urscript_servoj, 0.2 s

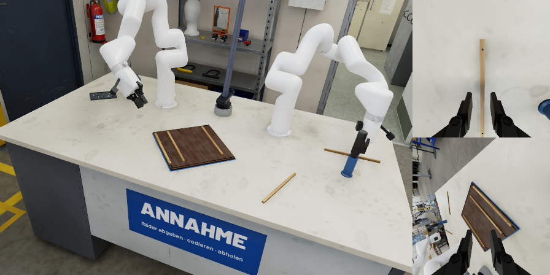R joints 50 -27 -57 147 32 45 -12, 449 -260 200, 18 68 -71, -19 -68 -70, 30. L joints 13 -47 -94 139 -60 57 54, 123 720 63, 0 0 -100, 100 3 0, 30. Camera 1533 415 805, -81 -26 -52, -35 93 7
servoj([0.8728, -0.4725, -0.9970, 2.5629, 0.5500, 0.7869, -0.2166]) # right
rq_move(169) # right
servoj([0.2348, -0.8216, -1.6357, 2.4285, -1.0558, 0.9929, 0.9395]) # left
rq_move(168) # left

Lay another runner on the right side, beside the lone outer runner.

servoj([0.8731, -0.4736, -0.9977, 2.5638, 0.5508, 0.7856, -0.2188]) # right
servoj([0.2827, -0.8360, -1.7037, 2.4324, -1.1113, 0.9592, 0.9754]) # left
